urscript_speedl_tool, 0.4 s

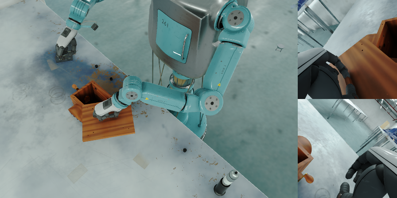R -358 801 820, -11 98 -15, -59 -18 -78, 3, tips 18 34 107, 18 60 108, 6 43 74. L -160 859 534, -2 100 3, 98 1 21, 5, tips 18 -32 107, 20 -60 109, 6 -45 63. Base. Camera 1042, 1 80 59, 100 -1 0

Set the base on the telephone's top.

speedl(in_tool([0.000, 0.000, 0.000, 0.00, 0.00, 0.00]), a=5) # right
rq_move(248) # right
set_thumb([0.000, 0.000, 0.000]) # right
set_index([0.000, 0.000, 0.000]) # right
set_middle([0.000, 0.000, 0.000]) # right
speedl(in_tool([0.065, -0.029, -0.009, -0.03, 0.03, 0.37]), a=5) # left
rq_move(255) # left
set_thumb([0.000, 0.000, 0.000]) # left
set_index([0.000, 0.000, 0.000]) # left
set_middle([0.000, 0.000, 0.000]) # left
set_base([0.000, 0.000, 0.000])
